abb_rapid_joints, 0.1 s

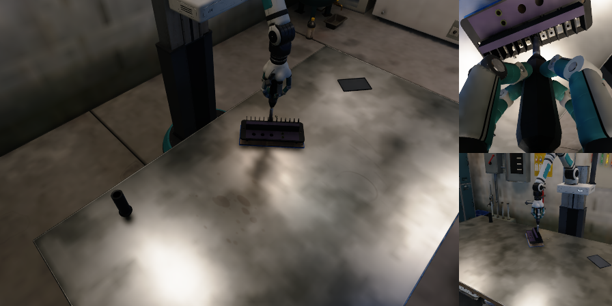R joints 12 42 104 1 34 -157, 571 -107 210, 0 1 -100, -81 58 1, 27, tips 0 -20 146, 20 -6 146, 13 18 146, -13 18 147, -19 -6 146. Torso joints 832. Base. Camera 1103 -917 973, -45 47 -76, 73 69 -1
MoveAbsJ [12.1,41.8,104.4,0.9,33.9,-157.1], vmax, fine, tool0;
g_MoveTo 26.8;
Set_thumb [0.0,-19.6,146.2];
Set_index [20.0,-5.8,146.0];
Set_middle [12.7,18.3,145.9];
Set_ring [-12.9,18.3,146.5];
Set_little [-19.2,-5.6,145.6];
Set_torso [832.3];
Set_base [0.0,0.0,0.0];

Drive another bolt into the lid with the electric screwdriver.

MoveAbsJ [12.2,41.7,104.3,0.9,34.1,-157.2], vmax, fine, tool0;
g_MoveTo 12.1;
Set_thumb [3.0,-0.5,135.2];
Set_index [-11.0,12.3,120.1];
Set_middle [-6.4,-12.6,119.9];
Set_ring [14.1,-5.8,122.4];
Set_little [2.9,-2.5,133.3];
